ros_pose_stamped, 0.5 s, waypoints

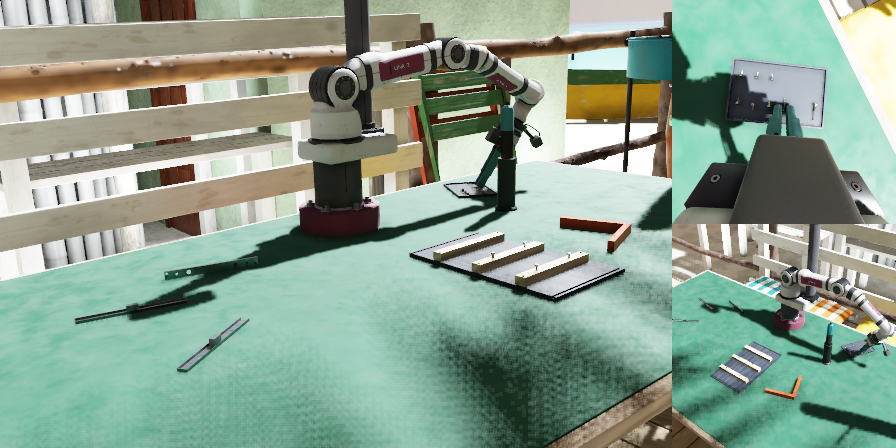R -14 450 18, -25 -44 -86, -87 50 0, 6. Camera 1165 -850 396, -78 56 -26, 60 80 -5
pose: {position: {x: -0.0139, y: 0.4499, z: 0.0176}, orientation: {x: 0.484, y: -0.836, z: 0.131, w: 0.225}}
gripper: {position: 0.0060}

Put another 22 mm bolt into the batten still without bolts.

pose: {position: {x: 0.0071, y: 0.4493, z: 0.0405}, orientation: {x: 0.497, y: -0.830, z: 0.103, w: 0.232}}
gripper: {position: 0.0000}
